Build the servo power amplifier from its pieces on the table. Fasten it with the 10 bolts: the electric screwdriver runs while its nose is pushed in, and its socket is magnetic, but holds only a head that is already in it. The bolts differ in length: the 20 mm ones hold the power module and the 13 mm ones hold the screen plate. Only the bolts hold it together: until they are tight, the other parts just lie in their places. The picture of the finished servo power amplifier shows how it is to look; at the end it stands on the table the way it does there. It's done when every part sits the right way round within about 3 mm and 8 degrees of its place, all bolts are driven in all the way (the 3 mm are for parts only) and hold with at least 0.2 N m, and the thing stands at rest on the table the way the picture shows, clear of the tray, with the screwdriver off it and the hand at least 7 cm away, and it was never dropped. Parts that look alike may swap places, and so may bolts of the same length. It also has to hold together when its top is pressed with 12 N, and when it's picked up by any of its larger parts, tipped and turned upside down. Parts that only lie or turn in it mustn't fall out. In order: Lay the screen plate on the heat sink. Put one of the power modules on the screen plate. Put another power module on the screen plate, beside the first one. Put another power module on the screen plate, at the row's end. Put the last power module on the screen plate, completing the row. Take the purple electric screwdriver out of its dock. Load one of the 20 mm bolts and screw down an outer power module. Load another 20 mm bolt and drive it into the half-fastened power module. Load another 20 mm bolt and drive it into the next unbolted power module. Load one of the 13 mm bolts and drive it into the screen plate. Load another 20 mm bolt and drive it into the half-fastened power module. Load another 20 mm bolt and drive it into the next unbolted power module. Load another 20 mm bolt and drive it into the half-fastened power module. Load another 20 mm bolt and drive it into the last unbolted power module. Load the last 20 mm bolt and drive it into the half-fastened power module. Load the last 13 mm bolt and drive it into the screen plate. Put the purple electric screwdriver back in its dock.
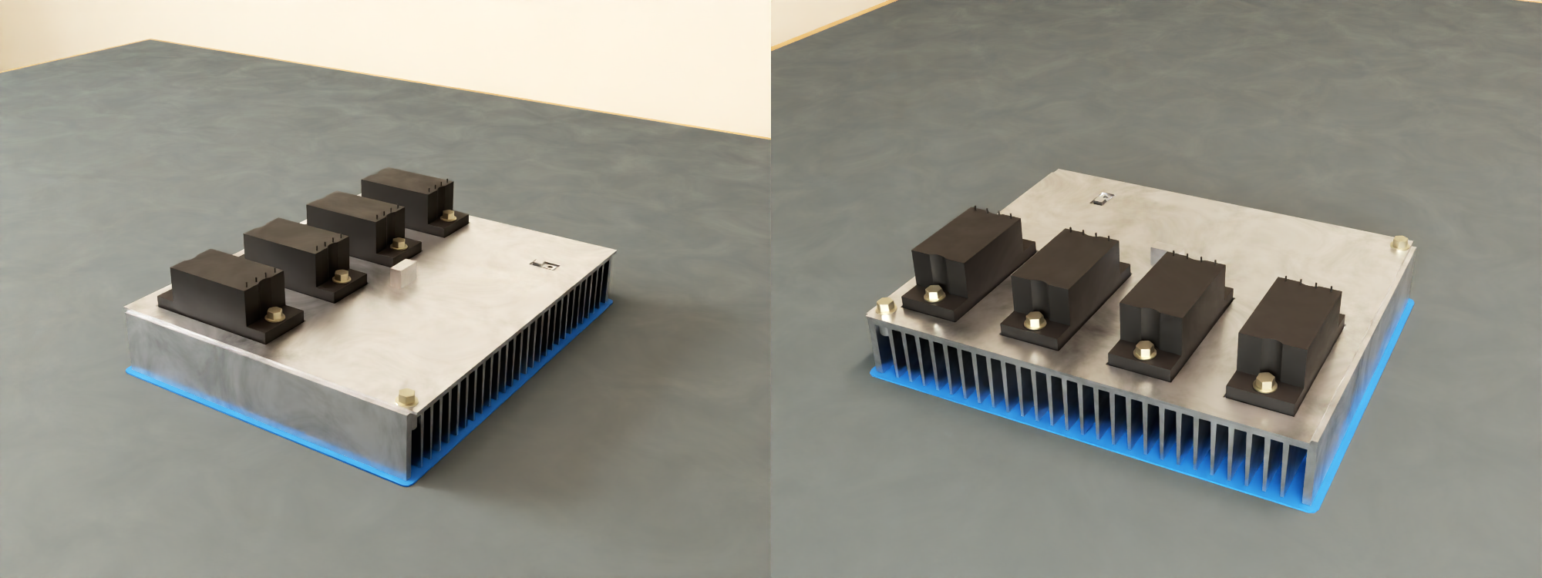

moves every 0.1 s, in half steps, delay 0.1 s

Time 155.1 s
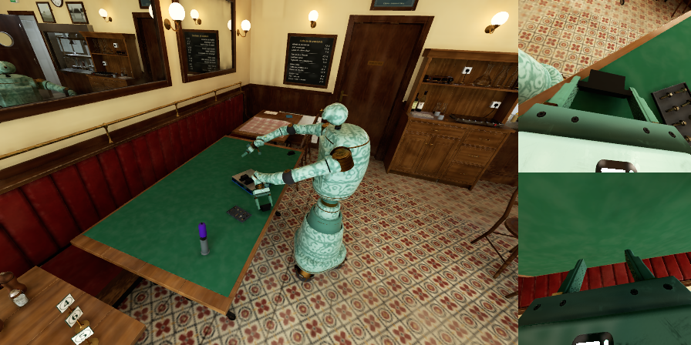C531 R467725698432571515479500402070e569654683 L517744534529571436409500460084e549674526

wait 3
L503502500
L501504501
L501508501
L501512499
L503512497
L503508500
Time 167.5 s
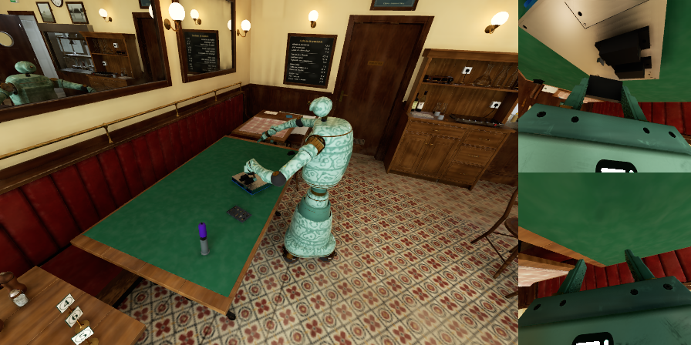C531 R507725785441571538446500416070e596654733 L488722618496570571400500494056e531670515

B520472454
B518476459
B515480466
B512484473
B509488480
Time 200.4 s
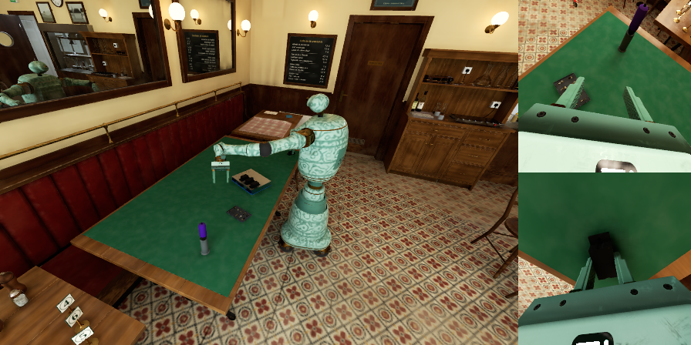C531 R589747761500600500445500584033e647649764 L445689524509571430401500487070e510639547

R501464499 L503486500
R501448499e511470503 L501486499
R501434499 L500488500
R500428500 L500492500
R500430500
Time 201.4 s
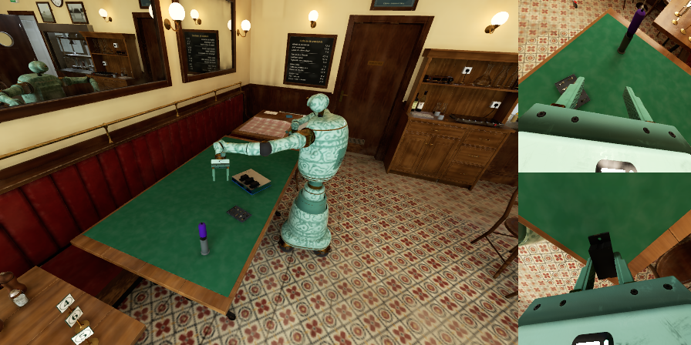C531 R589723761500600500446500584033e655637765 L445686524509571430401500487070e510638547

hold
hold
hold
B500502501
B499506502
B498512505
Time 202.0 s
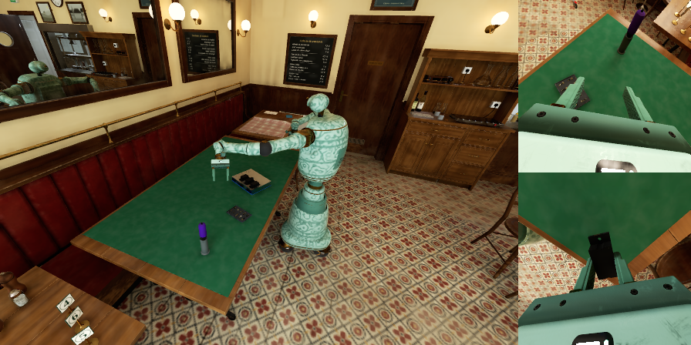C531 R589723761500600499445500584033e654637765 L445685524509571430401500486070e510638547

B497518508
B497523510
B496528511
B495534513
B494538516
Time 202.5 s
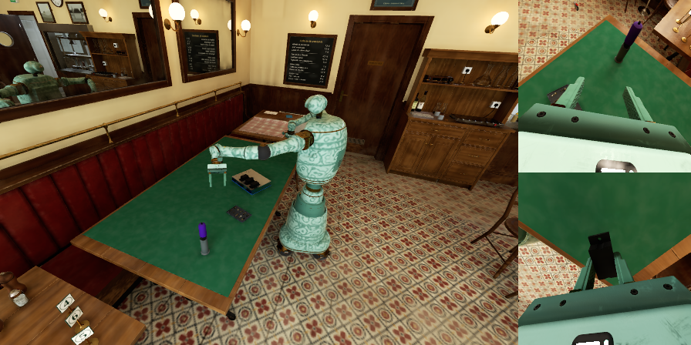C531 R578723748500600499442500582033e645637756 L443685507512571430401500483070e507638534

B493542518
B493545519
B493548519
B492550520
B492551521
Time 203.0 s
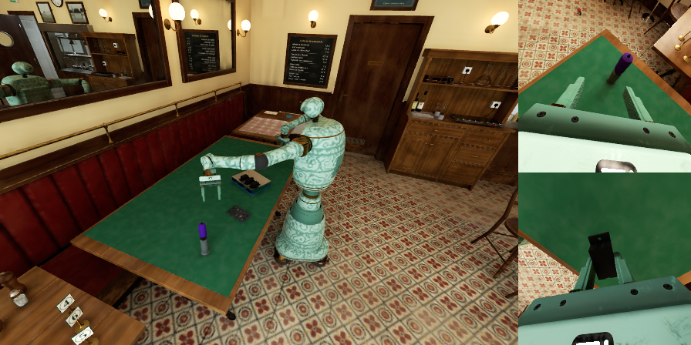C531 R559723723500600499437500578033e625637736 L440686472517571432403500476070e503638505

B492552522
B491552521
B492551520
B492549520
B492546520
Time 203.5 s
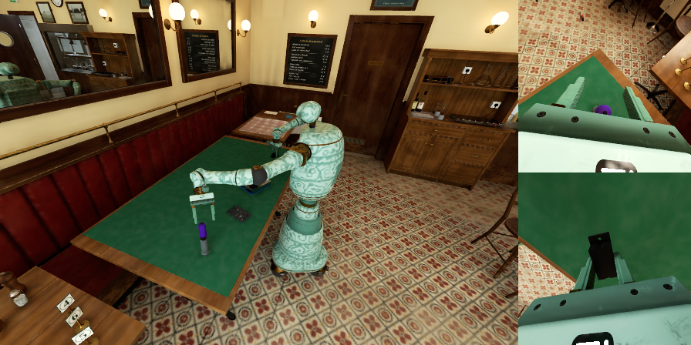C531 R538722691500600500431500572033e604637710 L441686432522571433405500468070e500638470

B493543518
B494540516
B495536515
B496531513
B496526510
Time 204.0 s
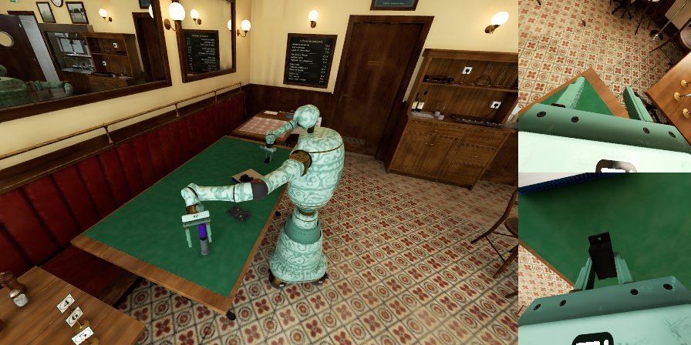C531 R524722666500600500426500568033e588637688 L443686401526571435407500462070e501638441

B497520508
B498515506
B499509504
B499504502
B500505502
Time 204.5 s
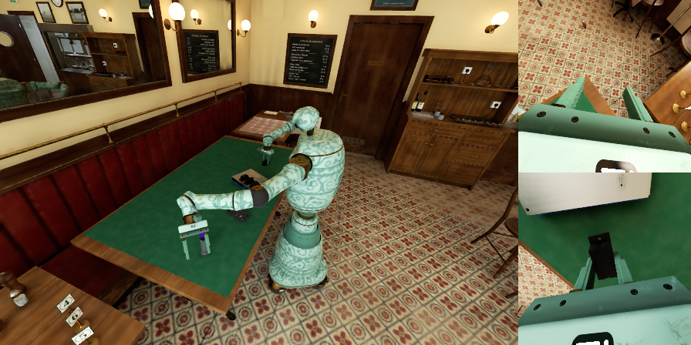C531 R519722656500600500425500566033e581637678 L445686389528571436408500460070e501638429

B502512504
B503519507
B503526510
B503533513
B504540516
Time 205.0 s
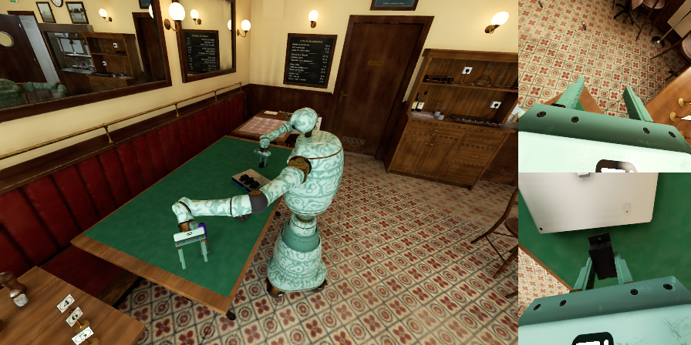C531 R511723645500600499423500564033e574637670 L444686377530571436409500458070e500638420

B505545518
B506550519
B506554520
B506556521
B506558523
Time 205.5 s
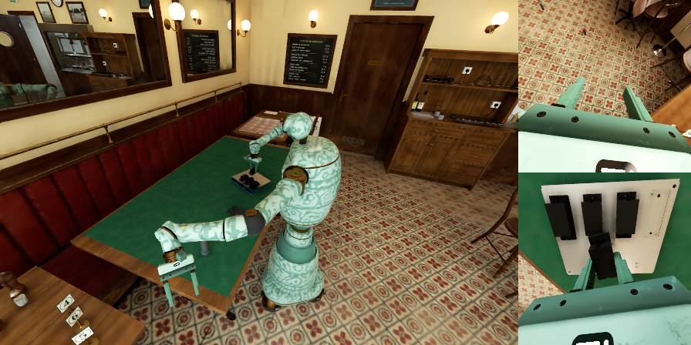C531 R492723615500600499419500558033e554637646 L444686342534571438413500451070e497638391

B506559523
B506559522
B506558522
B506556522
B505552520
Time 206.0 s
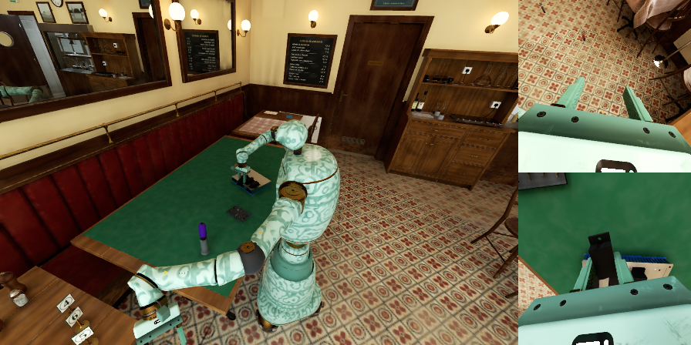C531 R471722577500600500414500551033e531637613 L447686301539571442417500444070e495638354

B505548518
B505543516
B504537514
B503530512
B503524510
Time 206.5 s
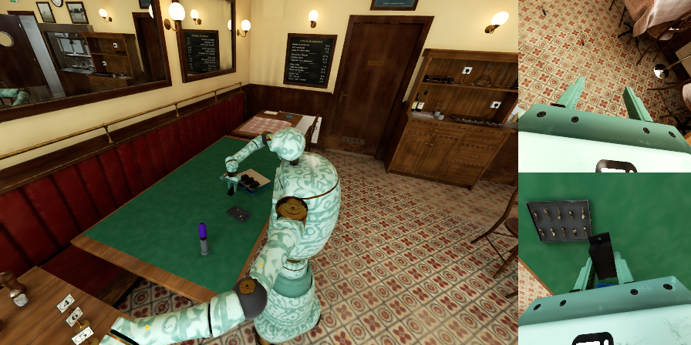C531 R459722548500600500411500545033e514637587 L452686271543571444421500439070e497638326

B502517507
B501509503
hold
hold
hold
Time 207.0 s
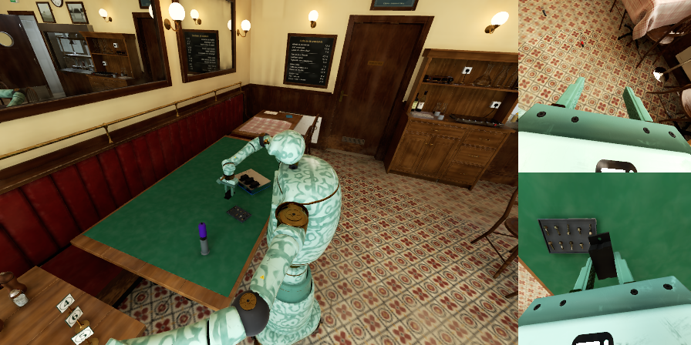C531 R456722541500600500410500544033e510637578 L454686264544571445422500438070e498638317

hold
hold
hold
hold
hold
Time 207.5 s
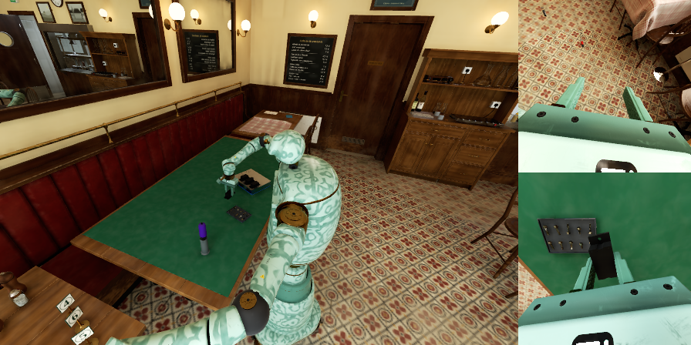C531 R456722541500600499410500544033e510637578 L454686264544571445422500438070e498638317

hold
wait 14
R502498504500496500500
R502494510500490500500
R503492523500478500500
R505488538500466500500
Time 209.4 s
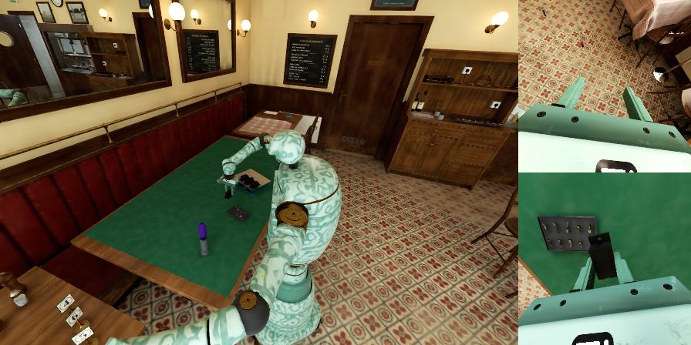C531 R456722542500600499409500541033e510637579 L454686264544571445422500438070e498638317

R506484549500458500500
R504482556500450500500
R506482561500444500500
R509482561500442500500
R512484558501442499500
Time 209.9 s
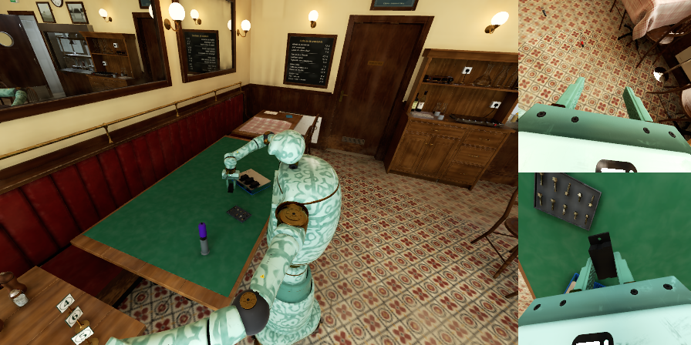C531 R457718555500600499400500499033e518635582 L454686264544571445422500438070e498638317

R510486559503444500500
R509490561501444501500
R510492562500442500500
R510492562500442500500
R507490562500444500500
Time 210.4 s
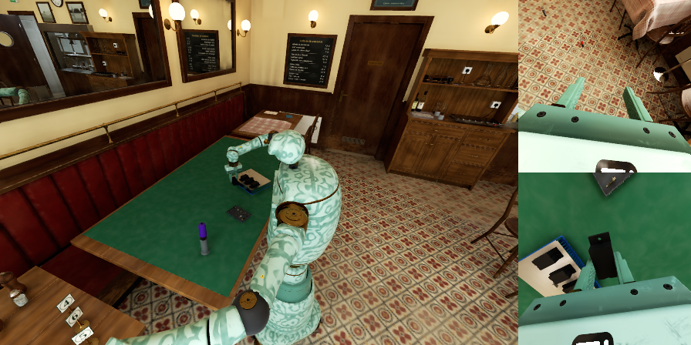C531 R459715572501600499415500447033e526635584 L454686264544571445422500438070e498638317

R506492563500442500500
R506496563501442501500
R507498562501444501500
R509496561501444499500
R509498563501442499500
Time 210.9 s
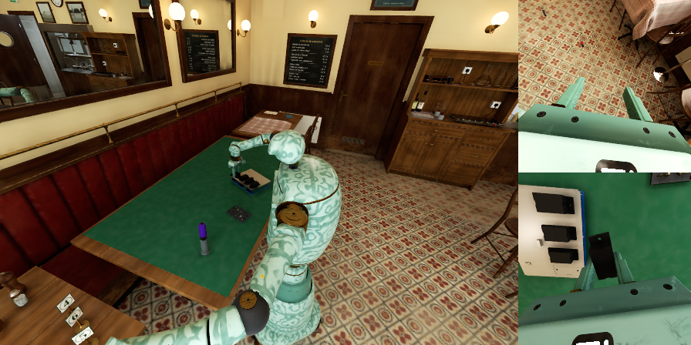C531 R461714589500600499455499411033e530635585 L454686264544571445422500438070e498638317

R506500566501442501500
R506504566501442501500
R506506563500442500500
R506508563500442500500
R508512565501444501500
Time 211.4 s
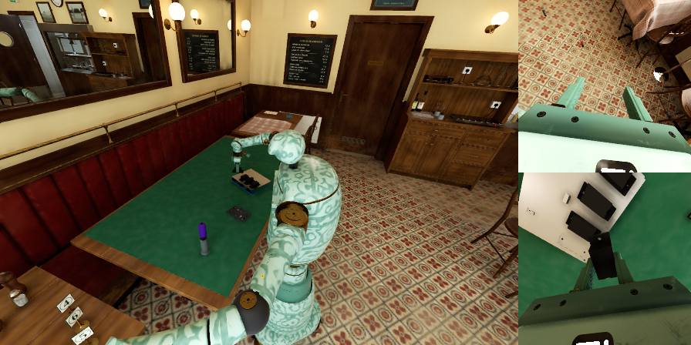C531 R463714607501600499508499400033e528636584 L454686264544571445422500438070e498638317

R507516562501444501500
R507520559500444500500
R506524549501450499500
R505528538503460500500
R504534525501472501500
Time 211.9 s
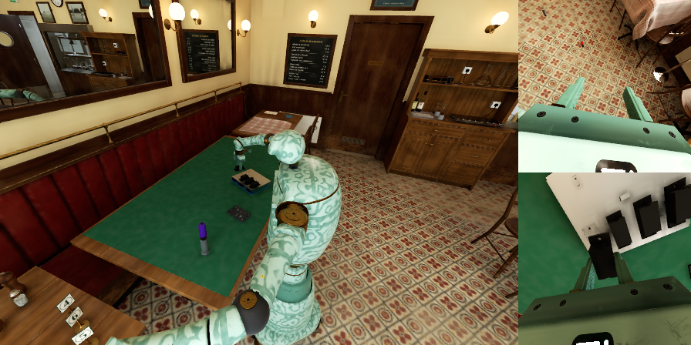C531 R465720623501600500556499417033e519640582 L454686264544571445422500438070e498638317

R503538514501482501500
R502536507
R501530501500498500500
R503522500
R500514500
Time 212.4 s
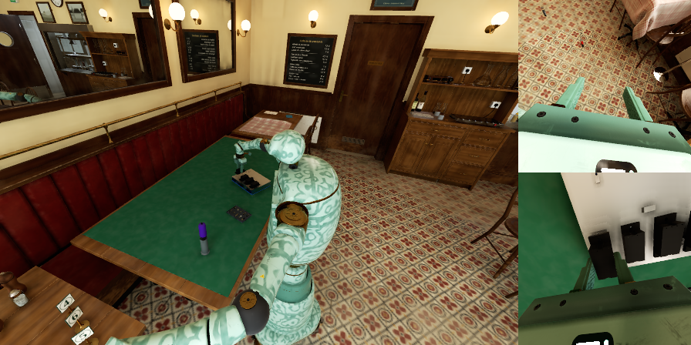C531 R465729627501600500568500427033e513647579 L454686264544571445422500438070e498638317

R501506501
R500502500
hold
hold
hold
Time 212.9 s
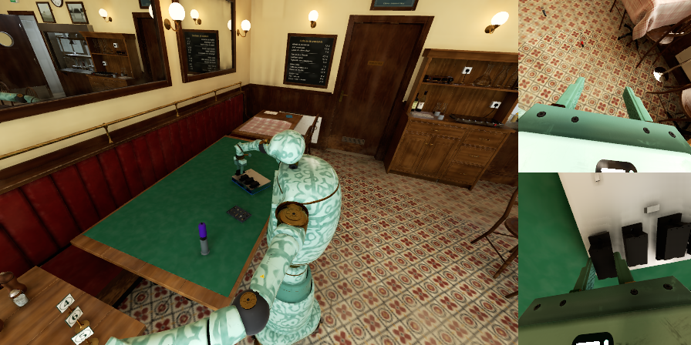C531 R466732627501600500568500427033e512649578 L454686264544571445422500438070e498638317

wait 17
R500502500
R499508501
R499510501
R499510501500498500500
R499510501
R499510501
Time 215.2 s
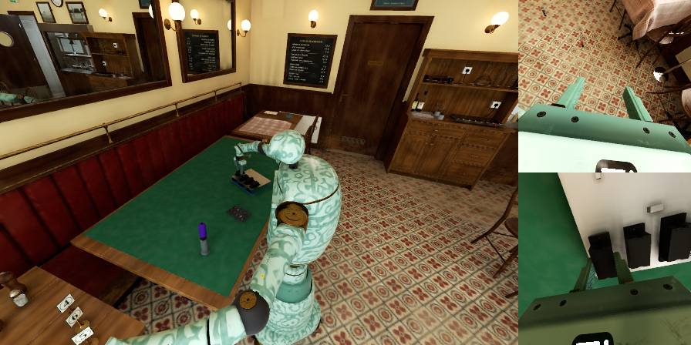C531 R465734627501600500568500427033e510652577 L454686264544571445422500438070e498638317

R499510501
R497510500
R500510500
R500508500
R500504500
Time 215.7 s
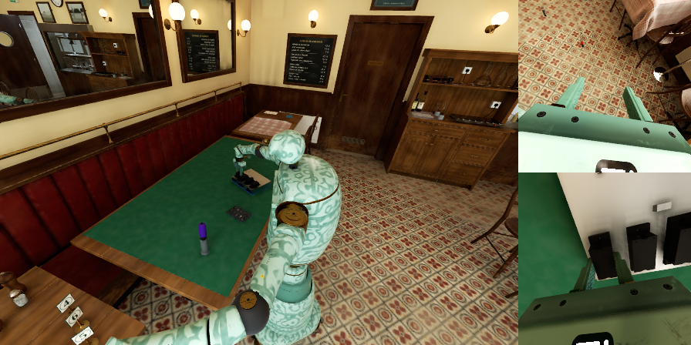C531 R465737628501600500568500427033e506657573 L454686264544571445422500438070e498638317

R499502501
hold
R504500498e515486514
R503500500
R500500503e487516488
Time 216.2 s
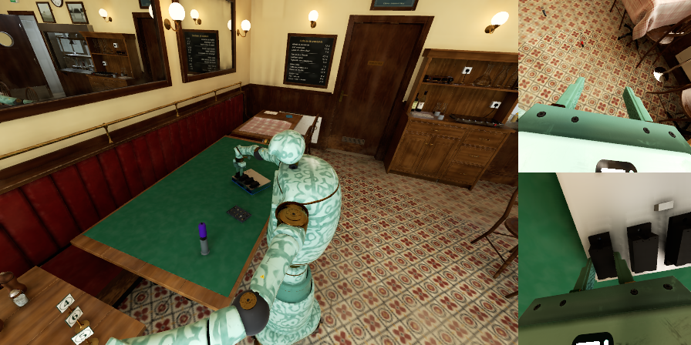C531 R464737627501600500568500427033e505658572 L454686264544571445422500438070e498638317

R497500500e480522481
R496500499
hold
R500500503
hold
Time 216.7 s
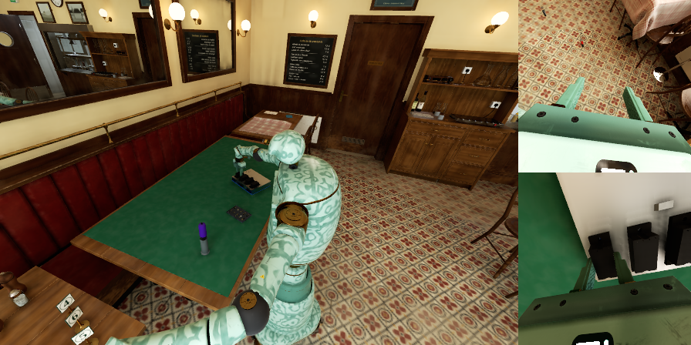C531 R464737628501600500568500427033e503660570 L454686264544571445422500438070e498638317

hold
R500502500e506494505
hold
R500504500
hold
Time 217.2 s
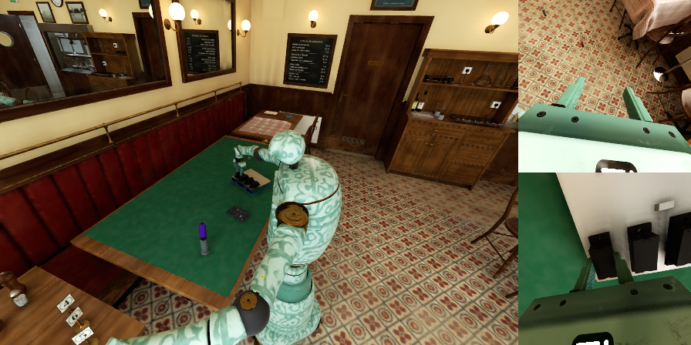C531 R464737628500600500568500427033e504660571 L454686264544571445422500438070e498638317

hold
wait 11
R500500500
R501496501e512484511
R501494501
R501496501
